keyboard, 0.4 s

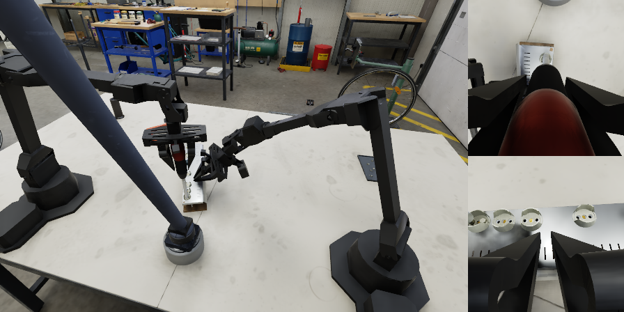R -114 519 565, -70 71 -9, -14 0 99, 9. L -138 401 488, 1 100 0, -99 1 -14, 34. Camera 571, 0 60 80, 100 -1 0

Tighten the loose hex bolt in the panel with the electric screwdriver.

L> x10
